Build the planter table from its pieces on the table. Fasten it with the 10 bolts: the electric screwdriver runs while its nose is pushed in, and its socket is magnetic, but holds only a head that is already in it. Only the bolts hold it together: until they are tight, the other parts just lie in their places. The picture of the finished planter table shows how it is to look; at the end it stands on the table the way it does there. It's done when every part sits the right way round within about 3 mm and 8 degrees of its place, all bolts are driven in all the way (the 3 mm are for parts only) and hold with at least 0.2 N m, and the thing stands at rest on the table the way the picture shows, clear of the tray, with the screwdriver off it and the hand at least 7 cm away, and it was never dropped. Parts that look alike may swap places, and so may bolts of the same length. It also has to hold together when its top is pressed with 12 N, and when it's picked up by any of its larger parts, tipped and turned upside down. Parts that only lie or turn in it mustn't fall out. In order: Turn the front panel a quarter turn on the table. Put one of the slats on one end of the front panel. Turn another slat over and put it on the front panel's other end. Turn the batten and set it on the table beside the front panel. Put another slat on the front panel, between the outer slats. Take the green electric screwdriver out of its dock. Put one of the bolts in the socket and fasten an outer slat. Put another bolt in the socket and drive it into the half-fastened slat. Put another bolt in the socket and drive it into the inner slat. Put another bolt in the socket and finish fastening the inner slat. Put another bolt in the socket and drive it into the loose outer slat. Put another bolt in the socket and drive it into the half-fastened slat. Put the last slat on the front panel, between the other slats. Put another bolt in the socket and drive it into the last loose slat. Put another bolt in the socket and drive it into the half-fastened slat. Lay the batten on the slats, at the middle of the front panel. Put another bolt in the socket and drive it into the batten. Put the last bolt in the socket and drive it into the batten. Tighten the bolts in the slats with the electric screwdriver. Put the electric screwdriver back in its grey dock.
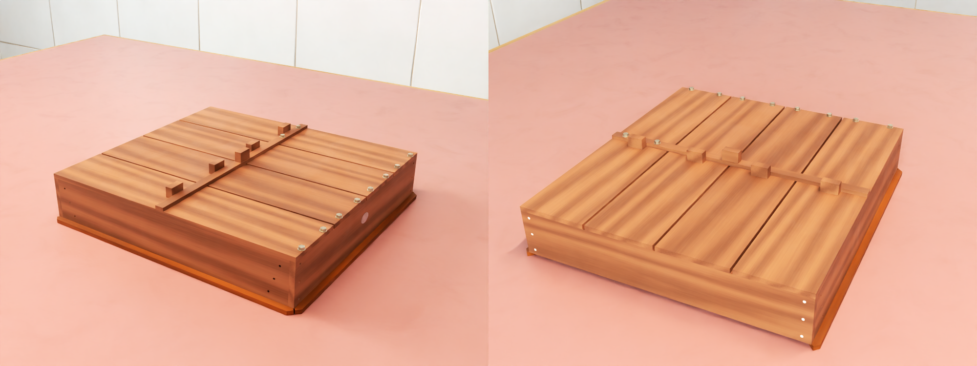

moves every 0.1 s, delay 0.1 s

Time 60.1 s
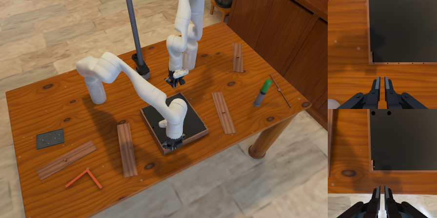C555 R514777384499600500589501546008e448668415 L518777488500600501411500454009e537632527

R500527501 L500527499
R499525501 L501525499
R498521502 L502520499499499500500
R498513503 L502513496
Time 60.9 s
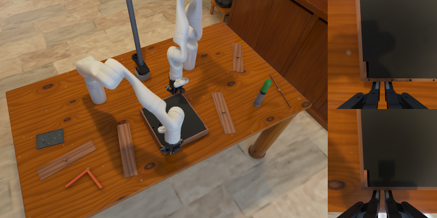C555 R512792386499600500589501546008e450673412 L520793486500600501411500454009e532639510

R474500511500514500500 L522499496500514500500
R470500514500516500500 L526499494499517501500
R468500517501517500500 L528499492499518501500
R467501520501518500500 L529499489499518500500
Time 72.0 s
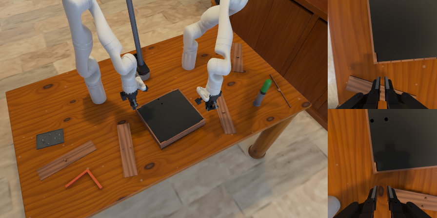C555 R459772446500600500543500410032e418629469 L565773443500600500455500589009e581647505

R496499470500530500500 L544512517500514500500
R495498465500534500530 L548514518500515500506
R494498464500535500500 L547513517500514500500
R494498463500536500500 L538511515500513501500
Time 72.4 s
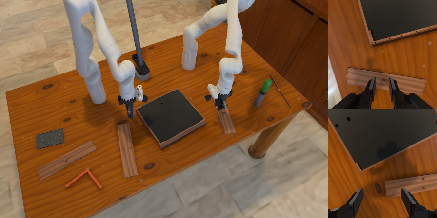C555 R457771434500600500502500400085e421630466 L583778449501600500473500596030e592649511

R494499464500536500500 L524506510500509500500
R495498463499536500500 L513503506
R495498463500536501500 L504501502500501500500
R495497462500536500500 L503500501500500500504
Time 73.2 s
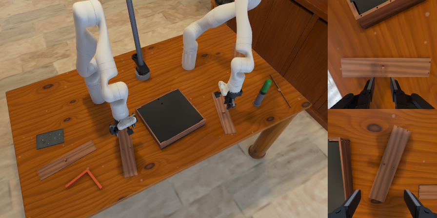C555 R452769402500600501412501452085e430635454 L595781454500600500486500599033e600651516

R498500482500517500500
R499500491500508500500 L501500500
hold
R500500499
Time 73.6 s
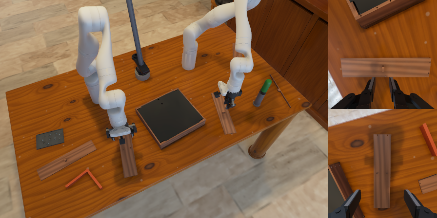C555 R451769394500600500402501478085e435638451 L595781454501600500486500599030e600651515

R500500500500500500500 L500500500
hold
hold
hold
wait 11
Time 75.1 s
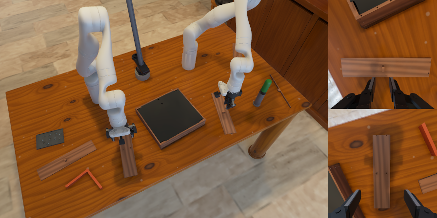C555 R451769394500600500402500479085e435638451 L595781454501600500486500599030e600651515

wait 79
L500502500
L500505501501500500497
L500512502501500501507
L500519501500500501506
L500524501
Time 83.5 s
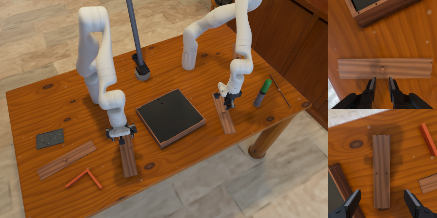C555 R451769394500600500402500479085e435638451 L595785455500600501486499599027e600653514

L499524501
L499521501
L499517500
L499512500500500500503
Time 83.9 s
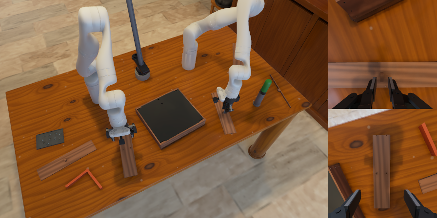C555 R451769394500600500402500479085e435638451 L595795455499600501486499599025e603657509

L499510500500500500503
L499506500500500500503
L500502500500500500497
hold
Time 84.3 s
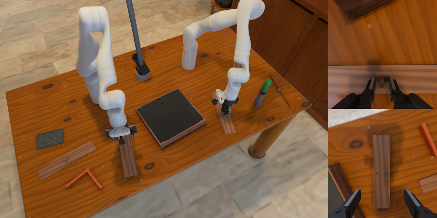C555 R451769394500600500402500479085e435638451 L594798455499600501486499599028e604660506

L500500500500499500472
hold
L500500500500500500500
L500500500
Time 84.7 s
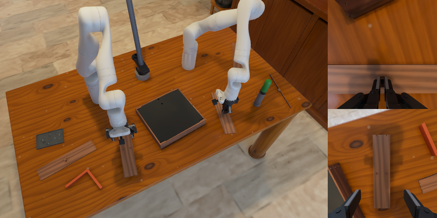C555 R451769394500600500402500479085e435638451 L594798455499600501486499599007e604660506

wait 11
L500499500
L500497500
L500490500
L500480500
L500470499
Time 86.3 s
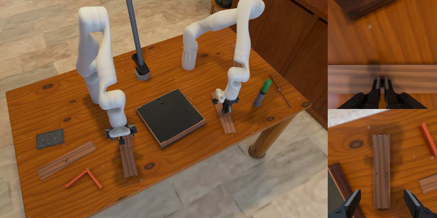C555 R451769394500600500402500479085e435638451 L594796455499600501486499599007e603659507

L500464499
L499462498500501500500
L496464497500502500500
L490471494501505500500
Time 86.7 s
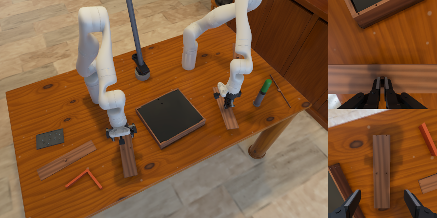C555 R451769394500600500402500479085e435638451 L594782454500600500487500599007e600651515

L479480487501510500500
L467490481501516500500
L460497476500519500500
L458500474500521500500
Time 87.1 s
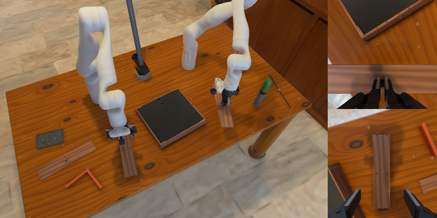C555 R451769394500600500402500479085e435638451 L585772449500600501501499600007e596649514

L457500473500522500500
L456501473500521500500e490515470
L457502474500521500500
L458501473500522500500
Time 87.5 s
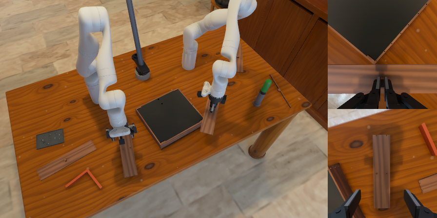C555 R451769394500600500402500479085e435638451 L567772438500600501532499595007e591654502

L458500473500522500500
L457499473500521499500
L456499473499521500500
L458500474499521500500
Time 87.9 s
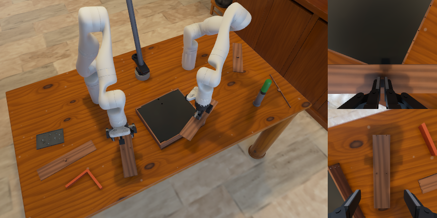C555 R451769394500600500402500479085e435638451 L548772426500600501561499579007e584662489

L461503476500520500500
L466506480500517500500
L477510486500511500500
L488511492499506500500
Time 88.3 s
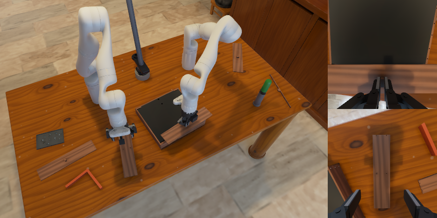C555 R451769394500600500402500479085e435638451 L531773416500600501582499557007e574670477

R500500500 L495508497
L499503499
L501501500
hold
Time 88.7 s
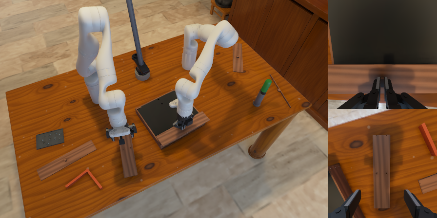C555 R451769394500600500402500479085e435638451 L528777414500600500585500553007e572673474

hold
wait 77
L499501501
L498502503
L495505507
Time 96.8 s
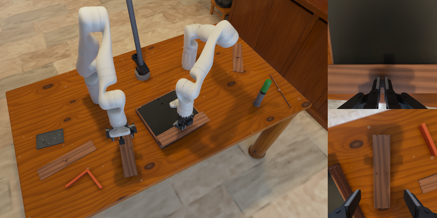C555 R451769394500600500402500479085e435638451 L528777414500600500585500553007e572673474

L492509511
L492511513
L494510510
L496508506
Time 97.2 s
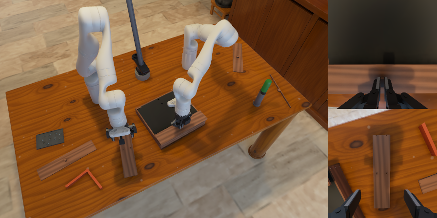C555 R451769394500600500402500479085e435638451 L525781419500600500585499553007e571672475

L498508503
L500507501
L501504500501500500515
L500502500
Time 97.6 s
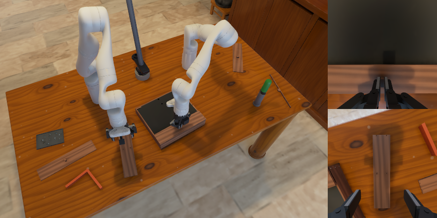C555 R451769394500600500402500479085e435638451 L524784420500600500585500553007e571672474

hold
hold
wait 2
L500498500
L500491500
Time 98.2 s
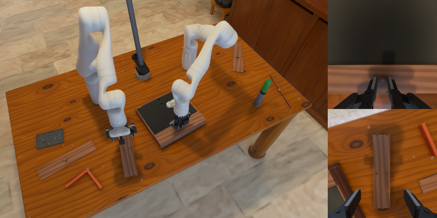C555 R451769394500600500402500479085e435638451 L524785420500600501585499553022e571673474

L500483499e502494505
L501476498
L501473499
L500476500
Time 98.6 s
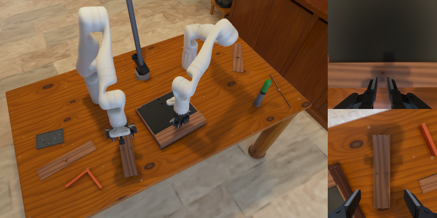C555 R451769394500600500402500479085e435638451 L524778420500600501585499553022e571671476

L499486501
L500494500
hold
hold
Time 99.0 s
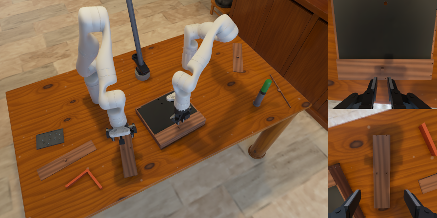C555 R451769394500600500402500479085e435638451 L524771420500600501585499553022e571668478

hold
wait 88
R500503500
R501507500
R501517501
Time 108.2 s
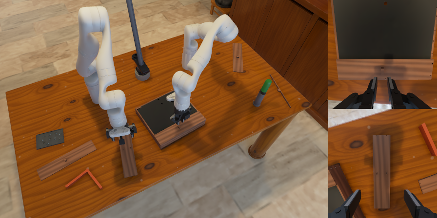C555 R451769393501600500402501479085e435638450 L524771420500600501585499553022e571668478

R501526500
R501535501
R502537500
R501537501499499500500
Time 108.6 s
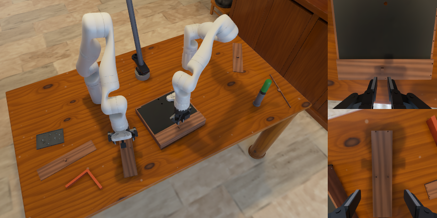C555 R452780394500600500402500479085e439642445 L524771420500600501585499553022e571668478

R500534500
R501527500
R501520499
R500515499
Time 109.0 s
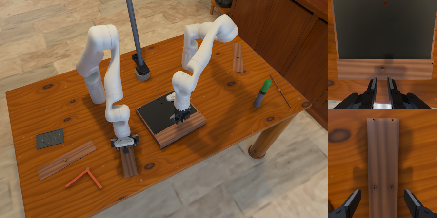C555 R452794394500600500402500478085e444649436 L524771420500600501585499553022e571668478

R500511500
R500506501
R500503500
hold
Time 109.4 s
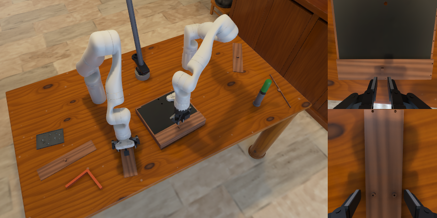C555 R452799394500600500402500478085e445652433 L524771420500600501585499553022e571668478

hold
R500500500500500500460
R500500500500500500460
R500500500500500500460
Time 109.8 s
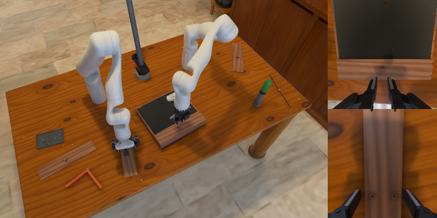C555 R452800394500600500402500478084e445652432 L524771420500600501585499553022e571668478

R500500500500500500460
R501500500500500500490
R501500500500500500490
R500500500500500500490
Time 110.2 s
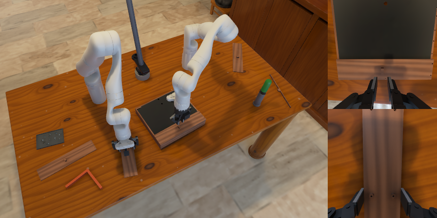C555 R452800394500600500402500478069e446652432 L524771420500600501585499553022e571668478

hold
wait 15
R500499500 L500499500499500500500
R500497500 L500498501499498501500
R500492499 L500495503498495504500
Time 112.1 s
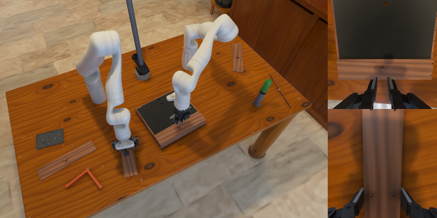C555 R452800394500600500402500478069e446652432 L524771420500600500585500553022e571668478

R500482499 L501491506495490510500
R501472499 L501487508493485515505
R501465500 L502485510493481518500
R501462500 L501483511493480520500
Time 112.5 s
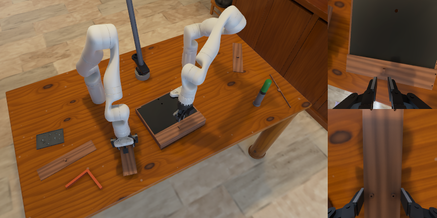C555 R452791393500600499402500478069e443648437 L524767423485599492573517567028e580662486

R502460500501499500500 L501481511494480522500
R504460503501498500500 L501481511495480525500
R507460508500496500500 L502481512497479527500
R512458513500493500500 L502480513498479529500
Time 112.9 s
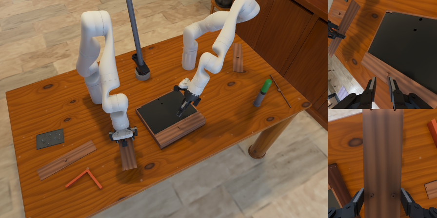C555 R453773394501600500403501476069e437640447 L525760427459588476540541582027e597657503

R514457517500491501500e487486529 L501479513500481530500
R516458518501490500500 L502478512501482532500
R519461519502490498500 L502477512502483533500
R522466519503491494500 L502478513504485534504
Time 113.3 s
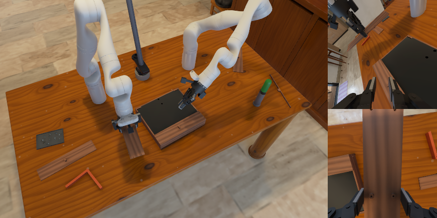C555 R460755402501600500407501463069e430634460 L525751433435564460494548588027e619665520

R524474519506494489500 L502478514505488534500
R525482518509496484500 L503478514505490534500
R526488516510498480500 L502479512506492533500
R526491514511499479500 L502481511506494532500
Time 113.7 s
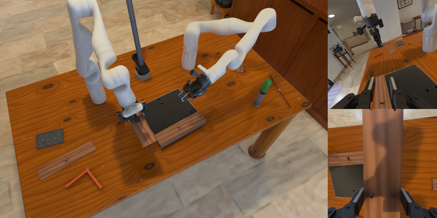C555 R470744410519598510413521456069e423631463 L526741439419532451459529587031e642694533

R524493512511500478500 L502482510506496529500
R524495512511501478500 L502485508505498524500
R524495512512501478500 L501490505503499516503
R525494512512500477500 L500495503501500509503
